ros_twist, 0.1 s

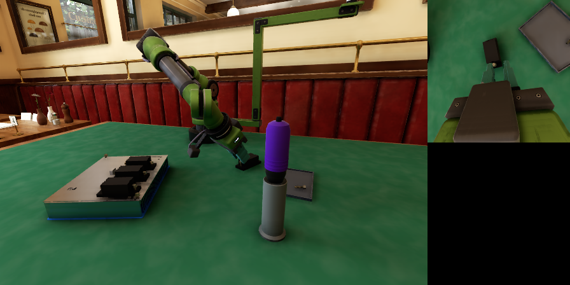R 285 244 55, -61 23 -76, 49 86 -13, 23. Camera 831 410 283, -86 -40 -31, -40 91 -4

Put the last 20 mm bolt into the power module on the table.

twist: {linear: {x: 0.047, y: 0.122, z: 0.032}, angular: {x: -1.11, y: -0.36, z: -0.35}}
gripper: {position: 0.024}
